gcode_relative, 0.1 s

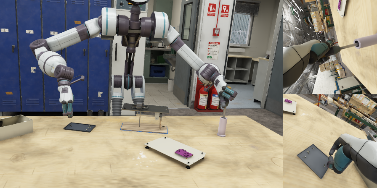R 635 -413 64, 0 12 -99, 100 -5 0, 0, tips 24 46 133, 28 71 136, 9 54 92. L 797 465 219, 57 72 -39, -80 60 -5, 0, tips 84 -118 98, 31 -53 98, 7 -54 88. Base. Camera 1966 -312 532, -95 20 -24, 19 98 6

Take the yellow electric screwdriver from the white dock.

T2 G91 G1 X0.6 Y-0.3 Z14.7
T2 M100 (index) 0.0 0.7 -1.1
T2 M100 (middle) 0.1 0.9 -0.7
